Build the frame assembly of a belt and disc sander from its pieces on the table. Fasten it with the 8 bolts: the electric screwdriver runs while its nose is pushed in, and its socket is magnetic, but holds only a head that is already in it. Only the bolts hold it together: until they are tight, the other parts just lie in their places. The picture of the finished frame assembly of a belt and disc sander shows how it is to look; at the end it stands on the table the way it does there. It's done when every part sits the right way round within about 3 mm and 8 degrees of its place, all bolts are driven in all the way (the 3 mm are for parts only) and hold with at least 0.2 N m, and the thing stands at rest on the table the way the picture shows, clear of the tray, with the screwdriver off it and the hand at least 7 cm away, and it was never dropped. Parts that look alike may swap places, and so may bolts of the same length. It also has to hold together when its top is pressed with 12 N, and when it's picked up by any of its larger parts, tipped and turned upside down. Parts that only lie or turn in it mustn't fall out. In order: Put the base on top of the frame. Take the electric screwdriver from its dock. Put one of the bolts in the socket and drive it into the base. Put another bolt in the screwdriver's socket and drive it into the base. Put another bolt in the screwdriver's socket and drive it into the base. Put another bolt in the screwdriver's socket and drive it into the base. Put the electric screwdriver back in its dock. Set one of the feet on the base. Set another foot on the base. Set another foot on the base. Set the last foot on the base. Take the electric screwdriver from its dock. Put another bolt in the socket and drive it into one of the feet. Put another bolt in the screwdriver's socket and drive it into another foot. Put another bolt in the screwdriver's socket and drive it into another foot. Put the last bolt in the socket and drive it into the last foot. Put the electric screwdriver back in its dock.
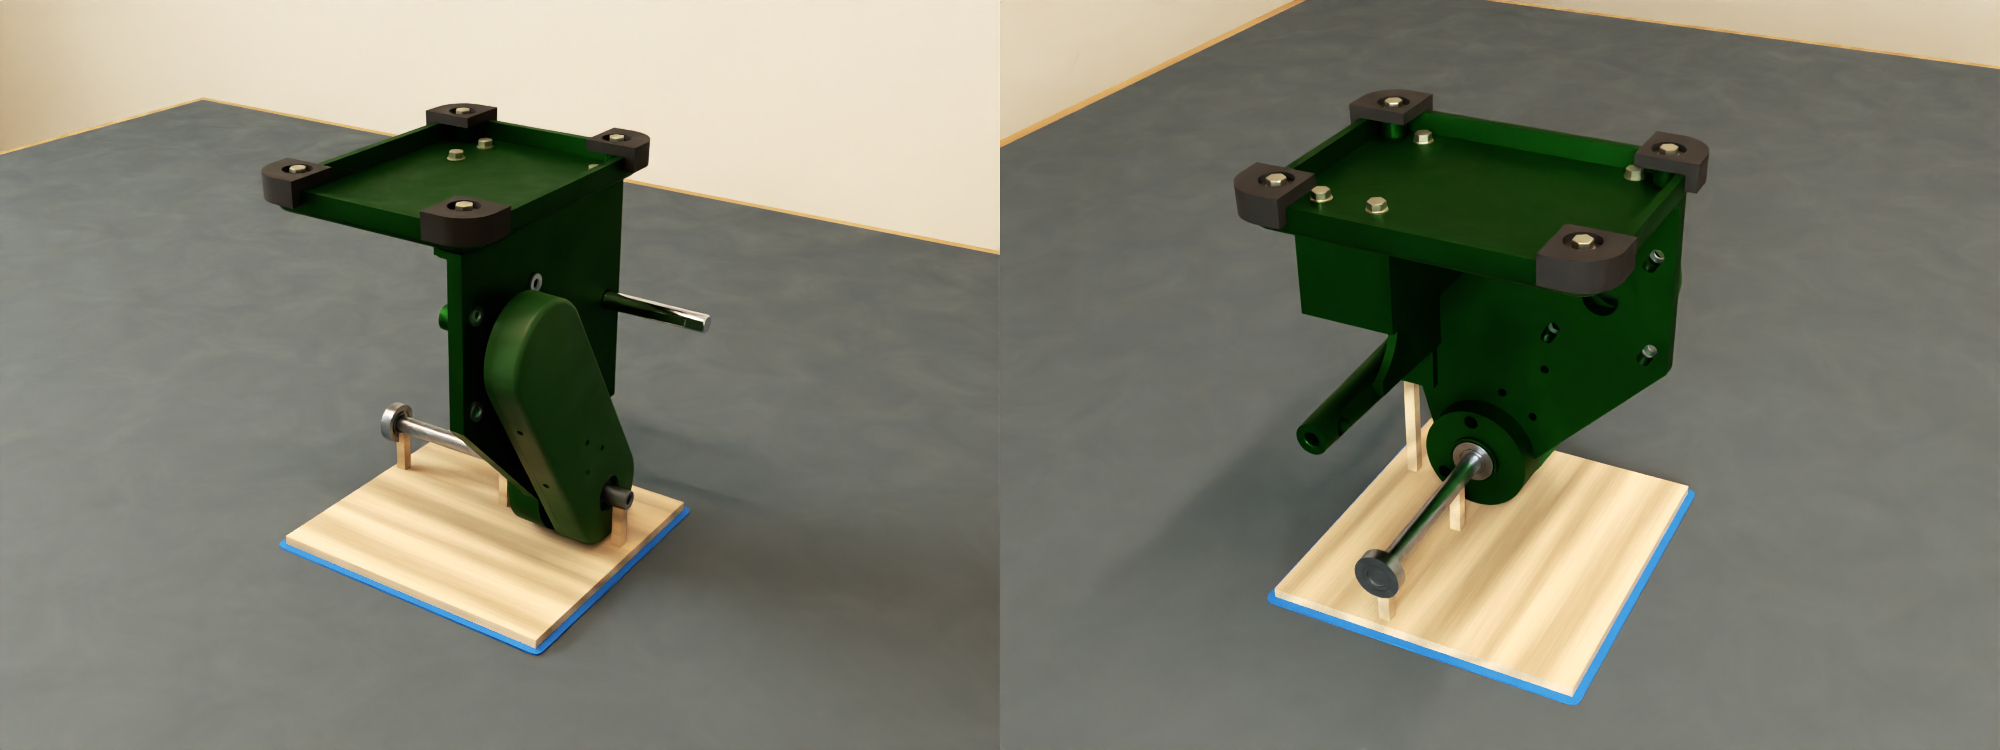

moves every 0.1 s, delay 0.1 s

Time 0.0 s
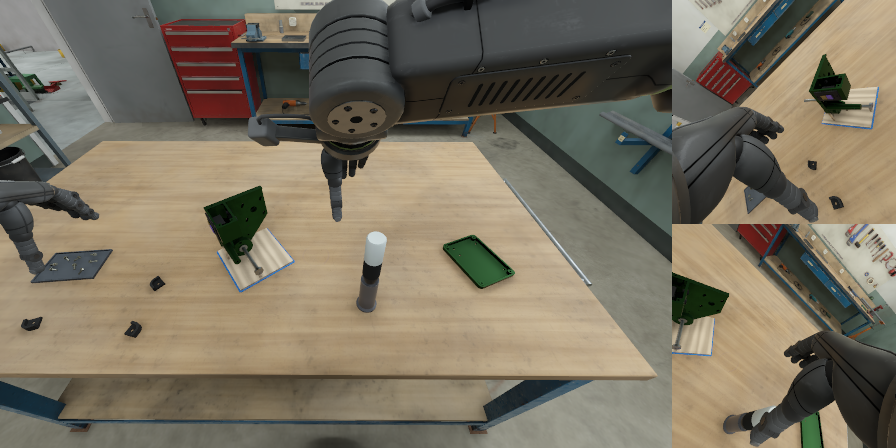C544 R504554328500600499502501600080t513490603i518589604m503589605r489590602l476588586e579503291 L408563316501600500499500400081t513510603i518411604m503410605r489410602l476412586e384514221

R501499499 L501499499
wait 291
B501495500
B501487500
B502477500
B504467500
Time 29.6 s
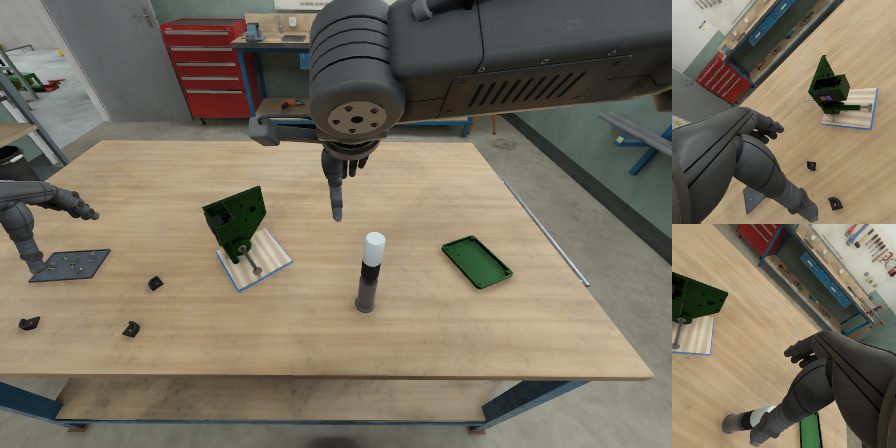C543 R507554328501600499502501600080t513490603i518589604m503589605r489590602l476588586e585503291 L411563316501600500499500400081t513510603i518411604m503410605r489410602l476412586e389513222

B505458501
B506450501
R501500499 B507444500
B507439500
